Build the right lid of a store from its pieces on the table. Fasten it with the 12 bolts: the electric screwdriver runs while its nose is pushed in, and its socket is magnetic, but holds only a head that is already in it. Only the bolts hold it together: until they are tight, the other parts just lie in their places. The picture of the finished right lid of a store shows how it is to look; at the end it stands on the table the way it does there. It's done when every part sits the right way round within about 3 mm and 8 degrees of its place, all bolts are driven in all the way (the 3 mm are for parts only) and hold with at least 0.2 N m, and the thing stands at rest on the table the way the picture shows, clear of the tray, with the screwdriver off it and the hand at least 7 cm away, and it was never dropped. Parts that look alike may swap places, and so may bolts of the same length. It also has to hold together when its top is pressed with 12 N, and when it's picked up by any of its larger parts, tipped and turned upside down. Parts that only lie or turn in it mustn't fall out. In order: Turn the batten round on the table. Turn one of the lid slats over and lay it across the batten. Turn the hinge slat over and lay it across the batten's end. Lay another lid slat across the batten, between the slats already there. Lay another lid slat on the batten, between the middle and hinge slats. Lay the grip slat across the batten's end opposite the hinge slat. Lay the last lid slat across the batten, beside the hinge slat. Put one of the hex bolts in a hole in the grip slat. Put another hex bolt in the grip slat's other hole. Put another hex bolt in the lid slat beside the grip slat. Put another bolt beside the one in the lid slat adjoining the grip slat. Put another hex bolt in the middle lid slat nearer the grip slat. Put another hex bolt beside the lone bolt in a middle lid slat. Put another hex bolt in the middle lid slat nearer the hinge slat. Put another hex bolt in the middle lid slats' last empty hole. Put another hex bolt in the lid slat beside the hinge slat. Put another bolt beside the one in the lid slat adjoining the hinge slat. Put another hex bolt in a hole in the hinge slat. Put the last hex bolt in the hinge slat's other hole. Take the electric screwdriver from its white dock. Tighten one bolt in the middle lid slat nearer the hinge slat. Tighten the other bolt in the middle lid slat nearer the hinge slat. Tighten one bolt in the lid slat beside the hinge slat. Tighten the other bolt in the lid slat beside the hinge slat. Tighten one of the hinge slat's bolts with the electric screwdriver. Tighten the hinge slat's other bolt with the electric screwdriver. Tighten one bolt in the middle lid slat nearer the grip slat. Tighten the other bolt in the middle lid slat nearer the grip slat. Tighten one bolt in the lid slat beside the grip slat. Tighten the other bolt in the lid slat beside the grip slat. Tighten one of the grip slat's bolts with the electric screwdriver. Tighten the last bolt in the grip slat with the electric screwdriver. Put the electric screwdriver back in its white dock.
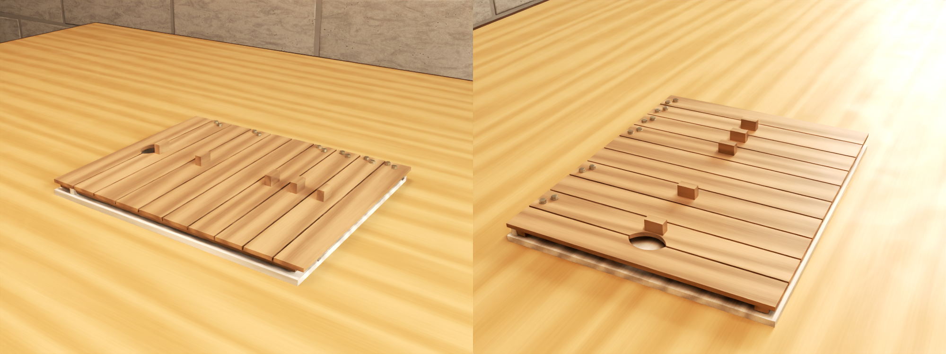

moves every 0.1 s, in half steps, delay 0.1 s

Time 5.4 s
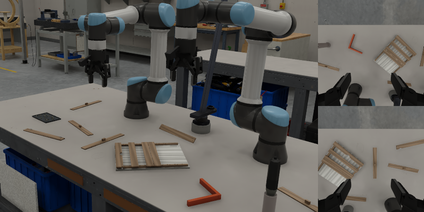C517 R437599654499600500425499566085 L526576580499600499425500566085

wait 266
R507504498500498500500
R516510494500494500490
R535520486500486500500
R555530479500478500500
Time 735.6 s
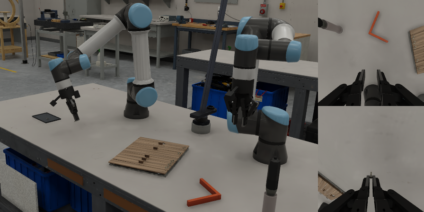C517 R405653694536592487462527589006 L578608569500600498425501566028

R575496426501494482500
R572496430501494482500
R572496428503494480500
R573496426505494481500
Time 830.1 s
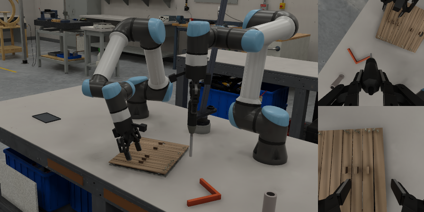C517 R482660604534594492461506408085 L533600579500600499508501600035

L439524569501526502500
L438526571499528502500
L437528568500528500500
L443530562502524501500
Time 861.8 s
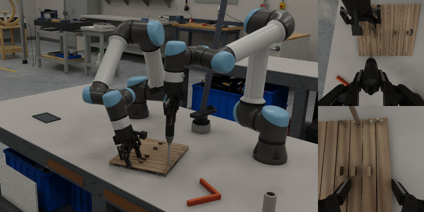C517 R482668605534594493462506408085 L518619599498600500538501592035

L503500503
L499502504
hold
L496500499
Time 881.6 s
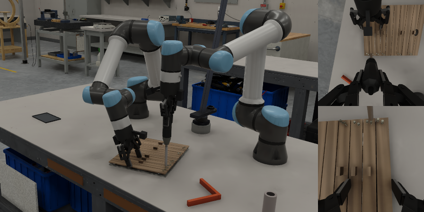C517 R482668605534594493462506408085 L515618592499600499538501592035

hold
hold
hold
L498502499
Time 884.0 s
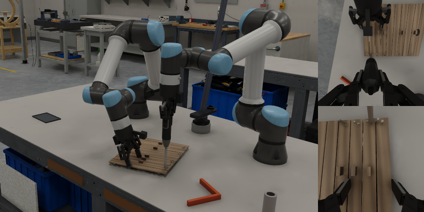C517 R482668605534594493462506408085 L514620592499600499538501592035

hold
hold
L500506500
hold
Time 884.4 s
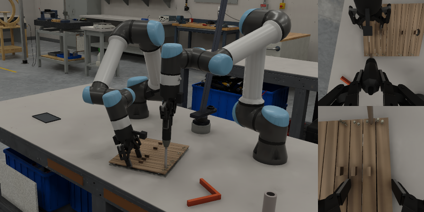C517 R482668605534594493462506408085 L514620592499600499538501592035

hold
hold
L500508500
hold
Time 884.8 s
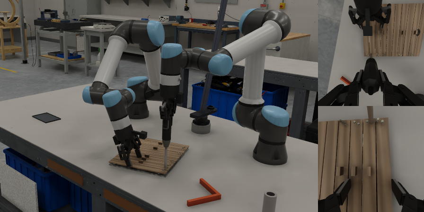C517 R482668605534594493462506408085 L514621592499600499538501592035

hold
hold
L502508501
hold
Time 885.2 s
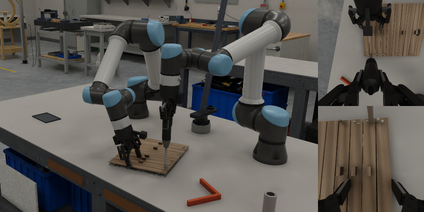C517 R482668605534594493462506408085 L514621592499600499538501592035

hold
L500508500
hold
hold
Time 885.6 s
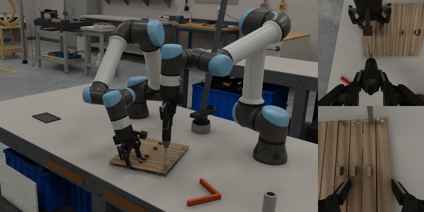C517 R482668605534594493462506408085 L514621592499600499538501592035

hold
L500508500
hold
hold
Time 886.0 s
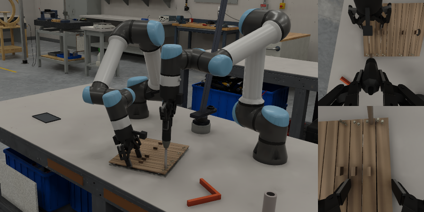C517 R482668605534594493462506408085 L514621592499600500538501592035

L500508500
hold
L500508500
L502510501
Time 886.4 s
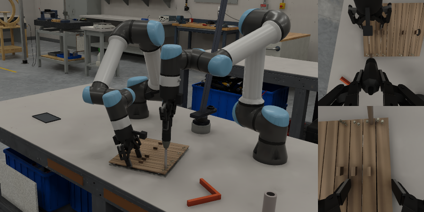C517 R482668605534594493462506408085 L514622592499600500538501592035

hold
hold
L500510500
hold
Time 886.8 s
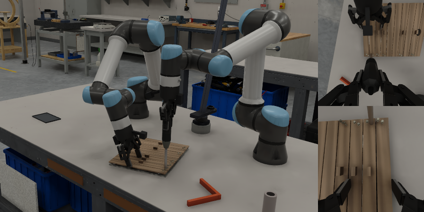C517 R482668605534594493462506408085 L514622592499600500538501592035

hold
hold
hold
L500510500
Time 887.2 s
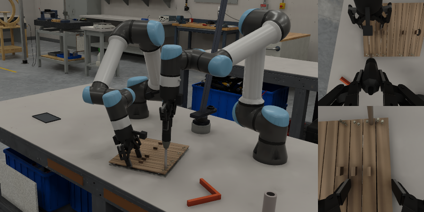C517 R482668605534594493462506408085 L514622592499600500538501592035

hold
hold
hold
hold
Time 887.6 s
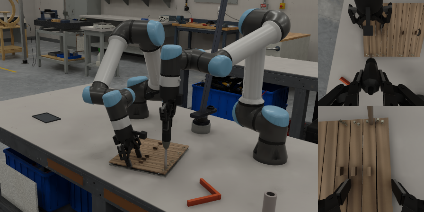C517 R482668605534594493462506408085 L514622592499600500538501592035

L501512502
hold
hold
hold
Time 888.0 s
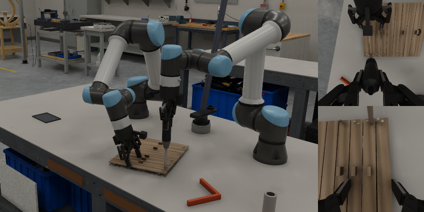C517 R482668605534594493462506408085 L514622592499600499538501592035

hold
hold
hold
hold
hold
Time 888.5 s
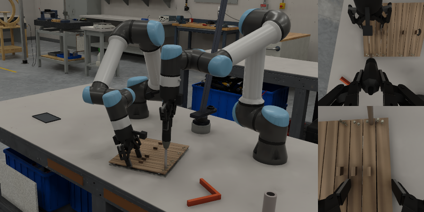C517 R482668605534594493462506408085 L514622592499600499538501592035

hold
hold
hold
hold
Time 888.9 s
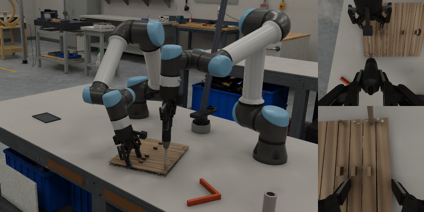C517 R482668605534594493462506408085 L514622592499600499538501592035

hold
hold
hold
hold
hold
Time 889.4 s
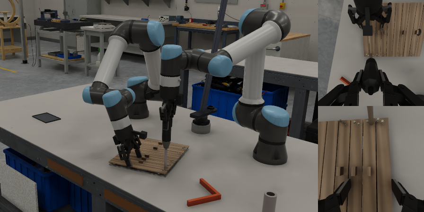C517 R482668605534594493462506408085 L514622592499600499538501592035

hold
hold
hold
hold
hold
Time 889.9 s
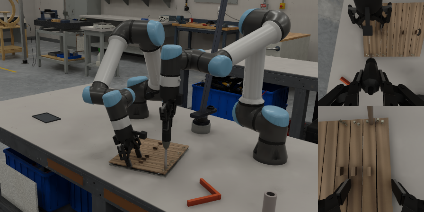C517 R482668605534594493462506408085 L514622592499600499538501592035

hold
hold
hold
hold
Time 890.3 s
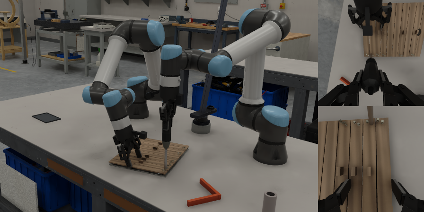C517 R482668605534594493462506408085 L514622592499600499538501592035

hold
hold
hold
hold
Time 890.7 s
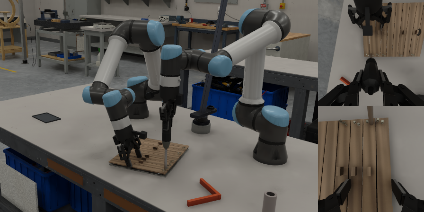C517 R482668605534594493462506408085 L514622592499600499538501592035

hold
hold
hold
hold
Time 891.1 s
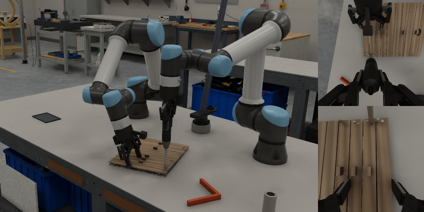C517 R482668605534594493462506408085 L514622592499600499538501592035

hold
hold
hold
hold
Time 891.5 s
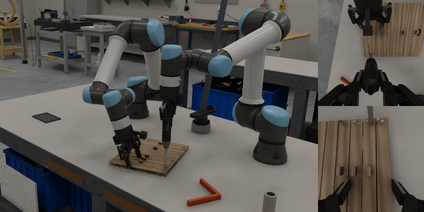C517 R482668605534594493462506408085 L514622592499600499538501592035

hold
hold
hold
hold
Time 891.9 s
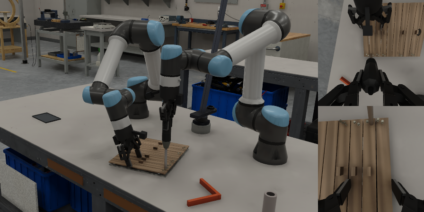C517 R482668605534594493462506408085 L514622592499600499538501592035

hold
hold
hold
hold
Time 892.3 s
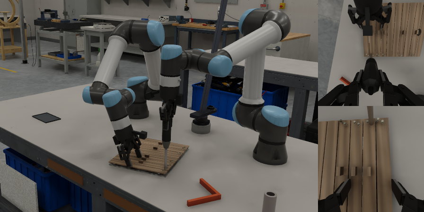C517 R482668605534594493462506408085 L514622592499600499538501592035

hold
hold
hold
hold
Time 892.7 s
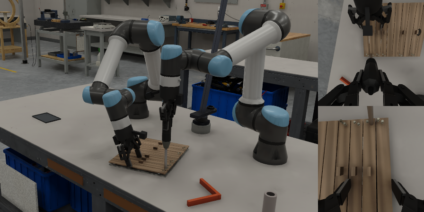C517 R482668605534594493462506408085 L514622592499600499538501592035

hold
hold
hold
hold
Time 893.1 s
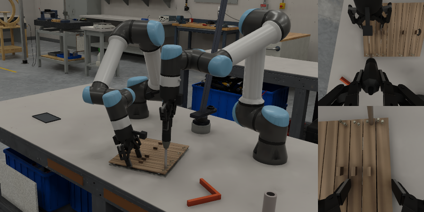C517 R482668605534594493462506408085 L514622592499600499538501592035

hold
hold
hold
hold
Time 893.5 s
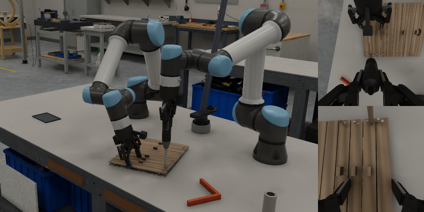C517 R482668605534594493462506408085 L514622592499600499538501592035

hold
hold
hold
hold
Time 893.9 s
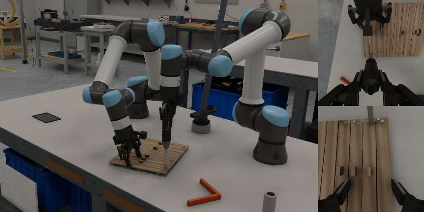C517 R482668605534594493462506408085 L514622592499600499538501592035

hold
hold
hold
hold
